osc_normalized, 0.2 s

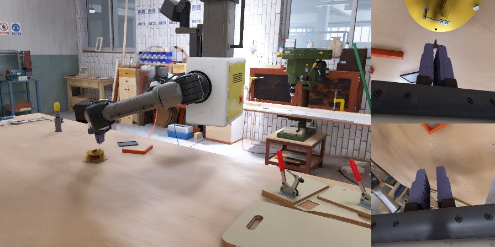R 489 -324 265, -7 60 -80, -34 -77 -54, 14. L 612 44 95, 2 -17 -98, 99 12 0, 5. Base. Camera -440 1363 557, 39 -90 -22, -92 -40 1

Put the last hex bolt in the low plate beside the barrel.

[0.000, 0.000, 0.000, 0.000, 0.000, 0.000, 0.71, 0.001, -0.001, -0.041, 0.030, 0.017, 0.000, 0.88, 0.000, 0.000, 0.000]
